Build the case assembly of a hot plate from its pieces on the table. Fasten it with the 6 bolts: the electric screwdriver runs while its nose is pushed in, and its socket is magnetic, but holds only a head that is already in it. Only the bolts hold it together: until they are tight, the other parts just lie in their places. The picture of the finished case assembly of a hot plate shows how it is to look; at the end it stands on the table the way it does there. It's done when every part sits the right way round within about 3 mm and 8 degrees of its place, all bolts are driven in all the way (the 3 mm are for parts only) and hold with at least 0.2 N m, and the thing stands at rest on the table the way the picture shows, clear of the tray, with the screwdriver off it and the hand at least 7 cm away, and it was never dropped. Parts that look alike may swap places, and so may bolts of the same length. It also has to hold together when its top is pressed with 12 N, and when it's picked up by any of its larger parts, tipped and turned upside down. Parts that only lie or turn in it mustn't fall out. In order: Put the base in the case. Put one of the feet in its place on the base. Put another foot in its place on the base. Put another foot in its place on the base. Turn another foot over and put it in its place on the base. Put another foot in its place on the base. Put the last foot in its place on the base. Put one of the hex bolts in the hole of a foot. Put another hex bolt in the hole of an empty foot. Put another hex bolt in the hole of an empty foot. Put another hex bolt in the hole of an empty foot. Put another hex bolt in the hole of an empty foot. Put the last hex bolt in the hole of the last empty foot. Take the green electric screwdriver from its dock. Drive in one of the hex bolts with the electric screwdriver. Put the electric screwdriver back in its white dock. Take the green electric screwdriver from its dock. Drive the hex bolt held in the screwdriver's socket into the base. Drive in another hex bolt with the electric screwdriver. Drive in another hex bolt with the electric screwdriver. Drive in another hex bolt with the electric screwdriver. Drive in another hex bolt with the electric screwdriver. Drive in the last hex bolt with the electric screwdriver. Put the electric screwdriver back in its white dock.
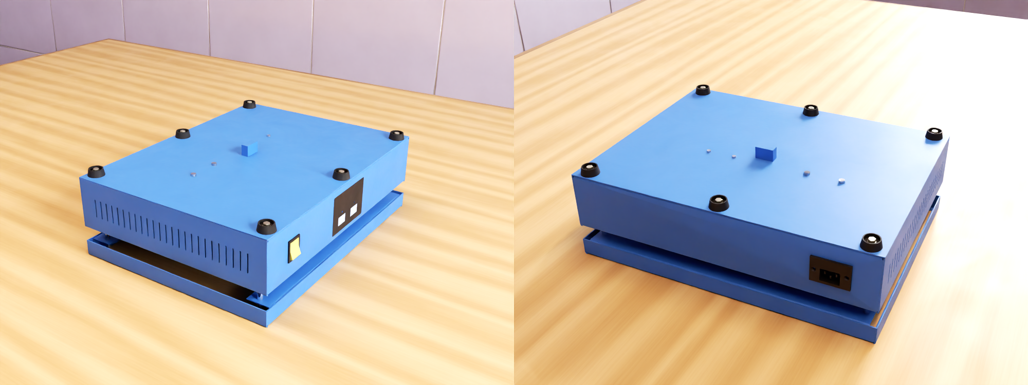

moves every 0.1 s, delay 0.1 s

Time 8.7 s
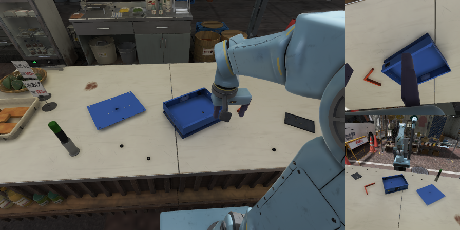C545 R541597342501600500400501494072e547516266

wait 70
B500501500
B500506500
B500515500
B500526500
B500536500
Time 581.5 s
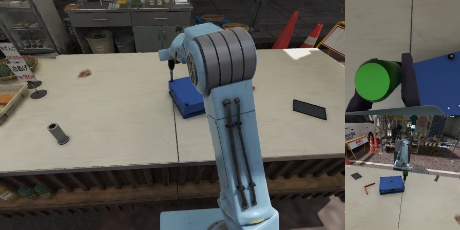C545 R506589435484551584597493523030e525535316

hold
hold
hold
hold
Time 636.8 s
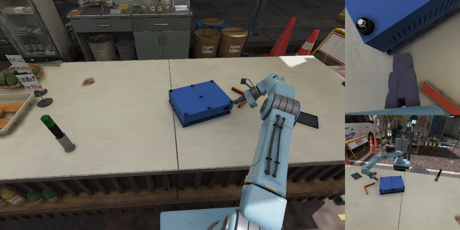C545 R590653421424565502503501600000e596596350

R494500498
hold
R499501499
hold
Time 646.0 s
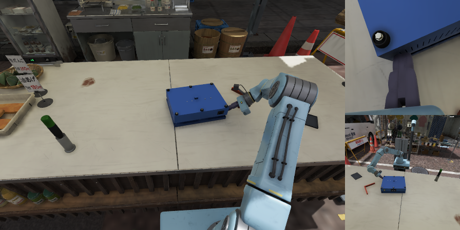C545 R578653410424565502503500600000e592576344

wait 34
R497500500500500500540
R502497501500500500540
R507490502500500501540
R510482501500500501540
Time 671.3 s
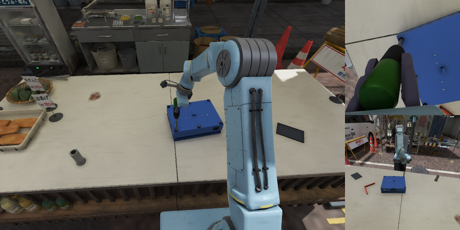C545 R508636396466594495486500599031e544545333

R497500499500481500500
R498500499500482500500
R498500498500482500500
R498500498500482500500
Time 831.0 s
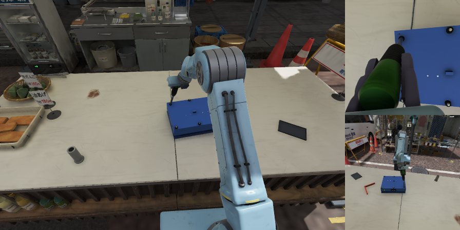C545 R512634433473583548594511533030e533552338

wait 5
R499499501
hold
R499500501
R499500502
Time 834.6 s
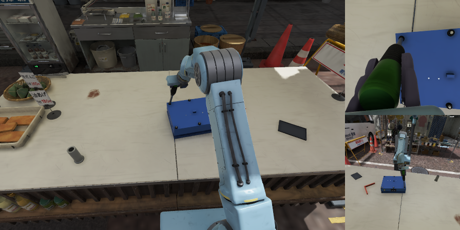C545 R511634435473583548594511533030e532553338

hold
hold
hold
hold
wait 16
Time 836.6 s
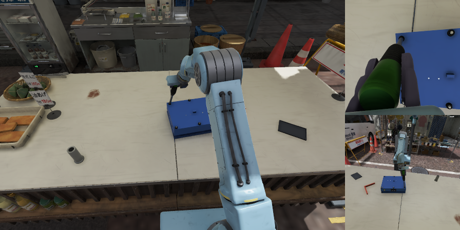C545 R511634435473583548594511533030e532553338

hold
hold
hold
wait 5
R499499500
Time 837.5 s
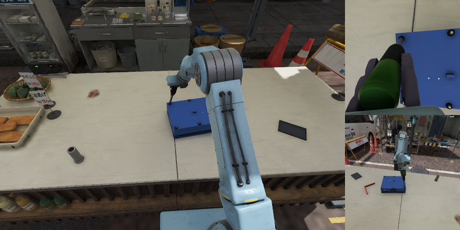C545 R511634435473583548594511533030e532553338

R499499501
R499499502
R499499502
R498499502
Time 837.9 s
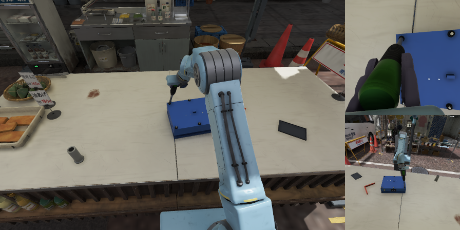C545 R510634436473583548594511533030e532554339

R498499502
R498499502499500500500
R497499503498500499500
R496499503498500498500
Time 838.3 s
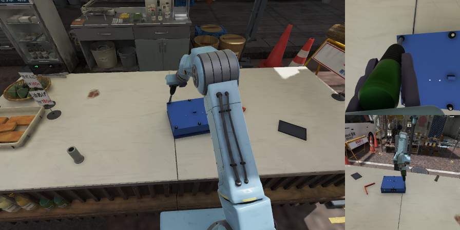C545 R509633437474584547594511533030e530555340

R496499503498500498500
R502500498500500500500
hold
hold
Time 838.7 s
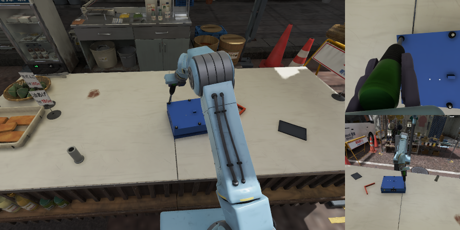C545 R509633437475585547594510533030e530555340

hold
hold
hold
hold
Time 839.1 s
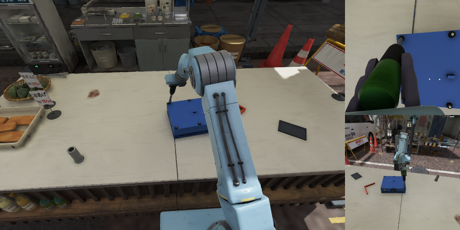C545 R509633437475585546594510533030e529555340

hold
hold
hold
hold
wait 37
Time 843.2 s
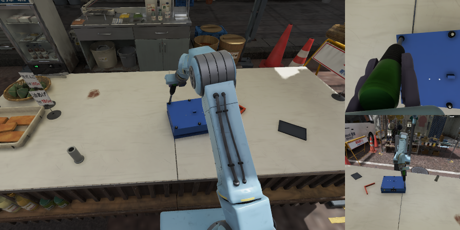C545 R509633437475585546594510533030e530555340

R500500500499500499500
R499499501497500497500
R498498501497500497500
R497498501497500497500
R498499502498500498500
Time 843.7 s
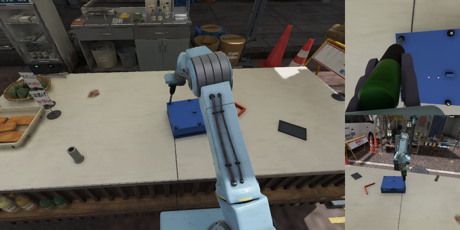C545 R509633437478587543594508532030e526557340

R497499503498500498500
R497499503
R497499503499500498500
R497498503498500498500
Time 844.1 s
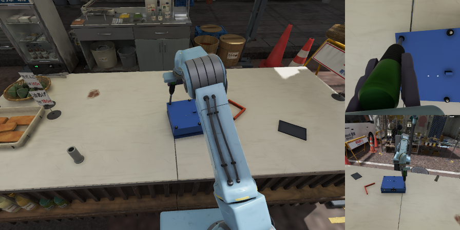C545 R508633438480589541595506532030e524559341

R497499503498500498500
R497499503498500498500
R498499502
R497499502499500499500
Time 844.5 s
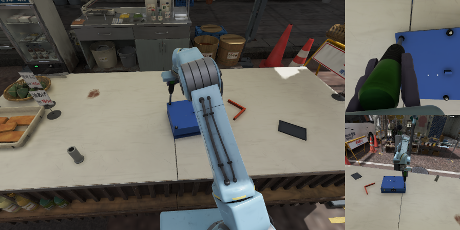C545 R507632440483591538595504532030e522562343

R497498503498500498500
R496498503498500498500
R497498503498500498500
R497498502
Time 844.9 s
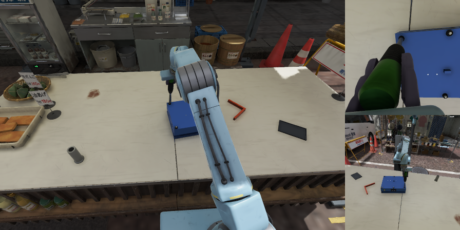C545 R505632441486592536595502532030e520565344

R497499503498500498500
R497499503498500498500
R497499503498500498500
R497499502
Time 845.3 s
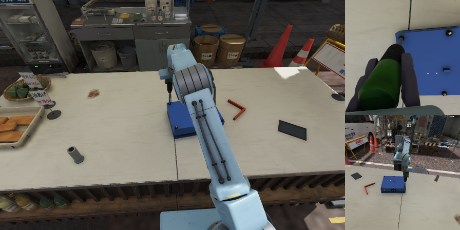C545 R504632442489594533595500531030e519569346

R497499502499500498500
R497499503498500498500
R497500503498500498500
R498499502499500499500
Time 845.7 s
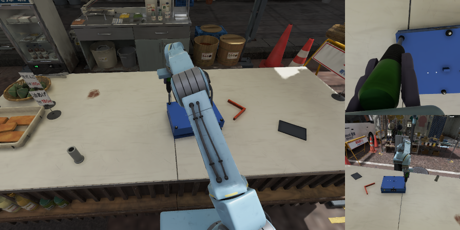C545 R503632443492595530595498531030e518573348

R498499501499500499500
hold
R500499500
hold
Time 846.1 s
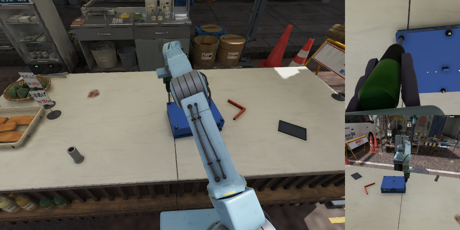C545 R502632444493595529595497531030e517575348

hold
hold
hold
hold
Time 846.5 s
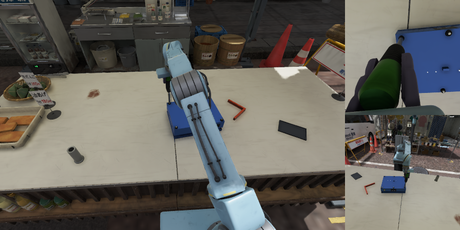C545 R502632444493595529595497531030e517574348

hold
hold
hold
hold
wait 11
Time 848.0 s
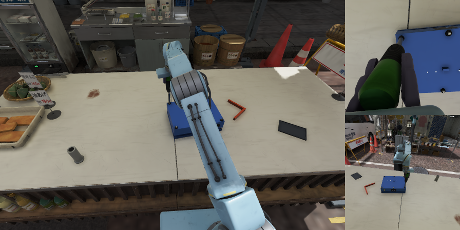C545 R502632444493595529595497531030e517574348

hold
hold
hold
hold
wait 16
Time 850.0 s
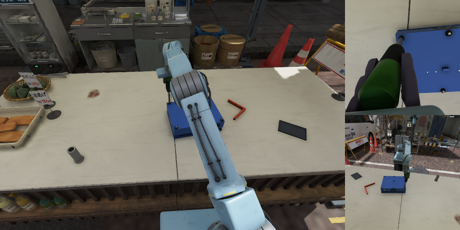C545 R502632444493595529595497531030e517574348

hold
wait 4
R500499500500500501500
hold
R501499500501500501500
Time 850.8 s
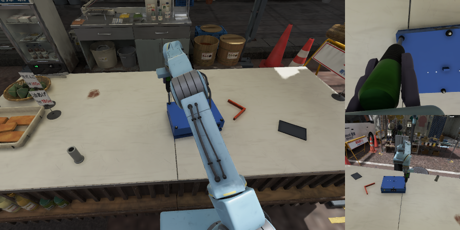C545 R502632444492595529595498531030e518574348

hold
R500499500501500501500
R500499500
R500499499500500501500
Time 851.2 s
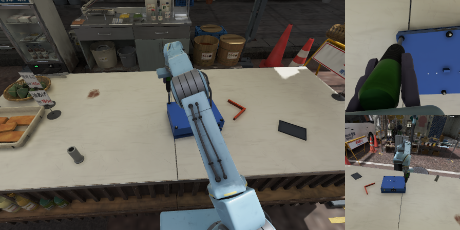C545 R502632444491595531595498531030e518573348

hold
R500499500500500501500
hold
hold
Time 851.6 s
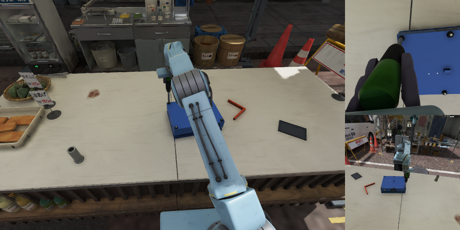C545 R502632444490595531595500531030e518573348

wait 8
R501499500
hold
hold
R500499500
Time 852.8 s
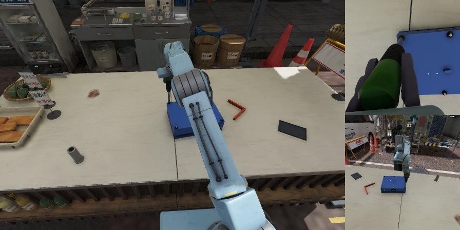C545 R502632444490595531595500531030e518573348

hold
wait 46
R500500500
R500502500
R500504500
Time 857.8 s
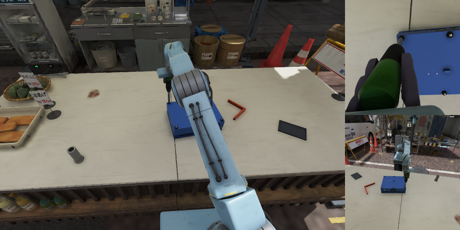C545 R502632444490595531595500531030e518573348

R500503500e500505499
R500499500e500500500
hold
hold
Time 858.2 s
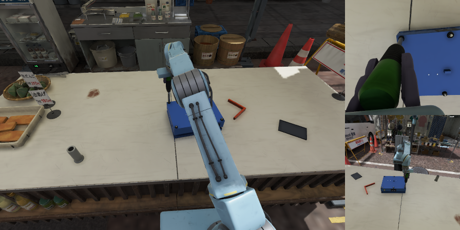C545 R502633444490595531595499531030e518574348

hold
hold
hold
hold
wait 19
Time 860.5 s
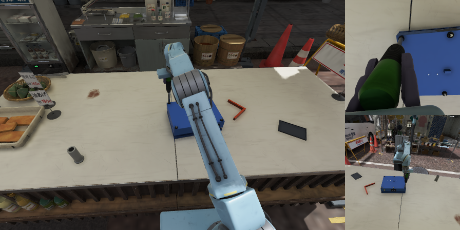C545 R502633444490595530595500531030e518574348

hold
hold
hold
hold
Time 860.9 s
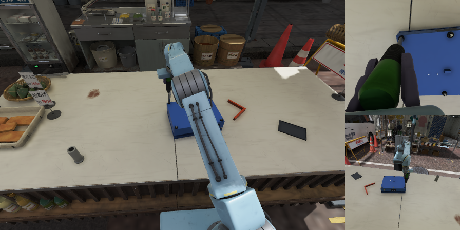C545 R502633444490595530595500531030e518574348

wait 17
R500501500
R500503500
R500505500
R500506500
hold
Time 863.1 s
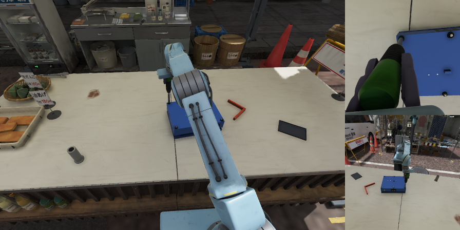C545 R502633444490595531595500531030e518574348

R500505500
R500506500
R499507501
hold
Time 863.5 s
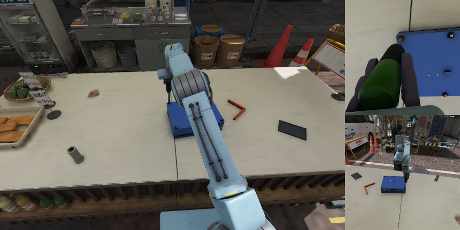C545 R503634444490595531595500532030e518574349

hold
R500506500
R500507500
hold
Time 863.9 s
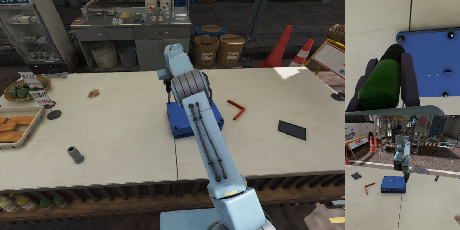C545 R502634444490595531595500532030e518574349

hold
R500508501
hold
hold
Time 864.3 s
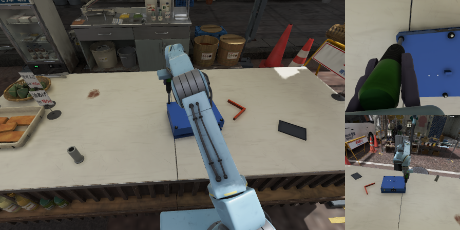C545 R503634444490595531595500532030e518574349

hold
hold
hold
hold
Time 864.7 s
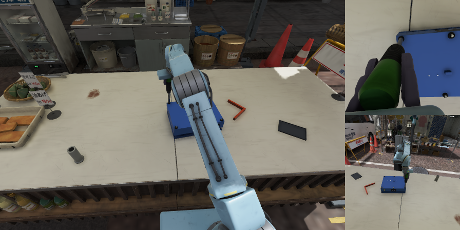C545 R503634444490595531595500532030e518574349

hold
hold
R499508500
hold
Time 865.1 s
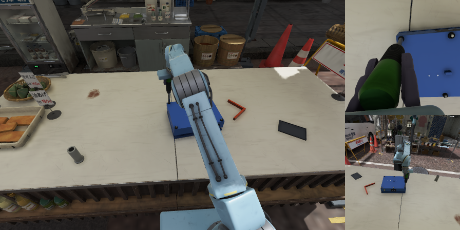C545 R503634444490595531595500532030e518574349

hold
hold
hold
hold
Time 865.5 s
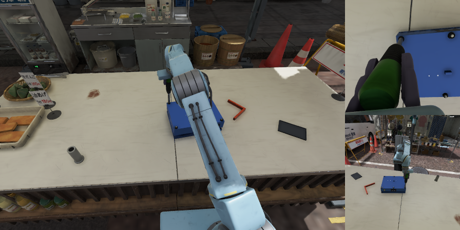C545 R502634444490595531595500532030e518574349

hold
R500508501
hold
hold
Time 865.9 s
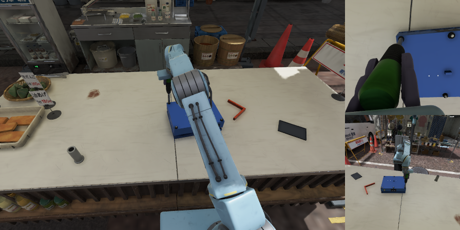C545 R503635444490595531595500532030e518574349

hold
hold
hold
hold
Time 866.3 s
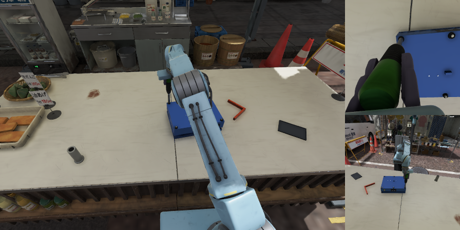C545 R503635444490595531595500532030e518574349

Re488507499
hold
hold
hold
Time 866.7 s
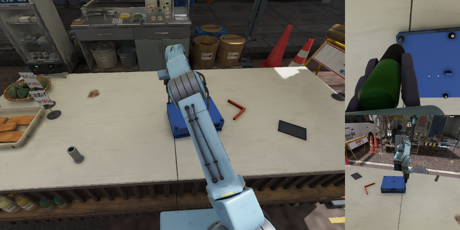C545 R503635444490595531595500532030e516575348

hold
hold
R499507500
R499508500
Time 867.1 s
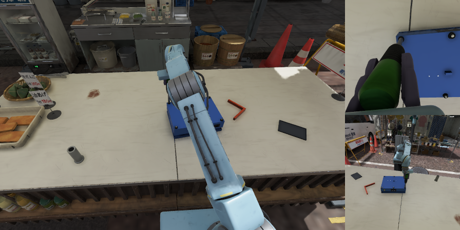C545 R503635444490595531595500532030e515575348

hold
hold
hold
hold
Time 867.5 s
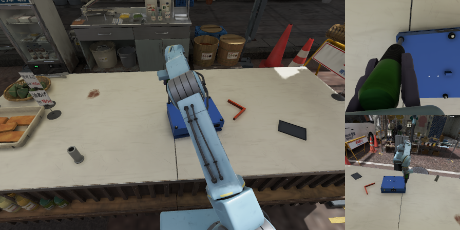C545 R503635444490595531595500532030e515575348

hold
R499509500
hold
R499508500
hold
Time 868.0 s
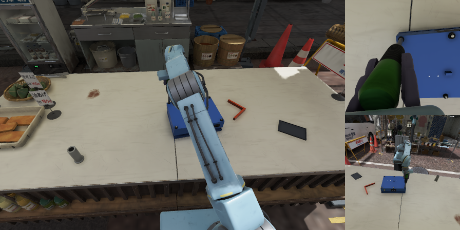C545 R502635444490594531595500532030e515575348

hold
hold
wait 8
R499509501
hold
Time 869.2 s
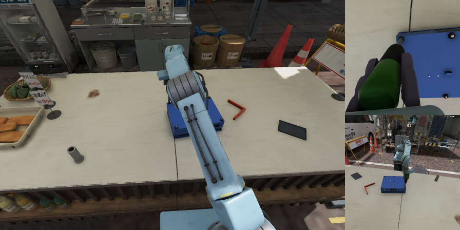C545 R502635444490594531595500532030e515575348

hold
R500508500
hold
hold
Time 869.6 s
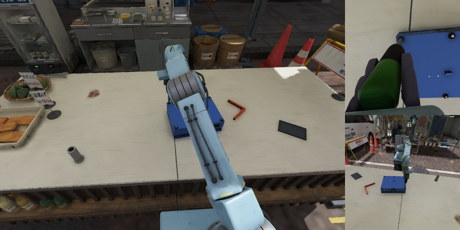C545 R503635444490595531595500532030e515575348

hold
Re494506501
hold
hold
hold
